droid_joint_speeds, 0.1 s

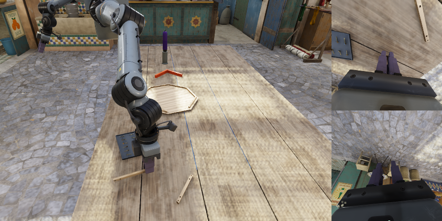R joints 99 67 -109 128 -68 -32 132, 469 -323 135, 49 -9 -87, -18 96 -20, 26. L joints 60 103 -118 45 -47 42 51, 2 872 57, 0 0 -100, -7 100 0, 9. Torso joints 350. Base. Camera 105 1362 595, -26 -80 -54, -95 30 1

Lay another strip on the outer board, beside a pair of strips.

[0.00, 0.00, 0.00, 0.00, 0.00, 0.00, 0.00, 0.72, 0.00, 0.00, 0.00, 0.00, 0.00, 0.00, 0.00, 1.00, 0.000, 0.000, 0.000, 0.00]
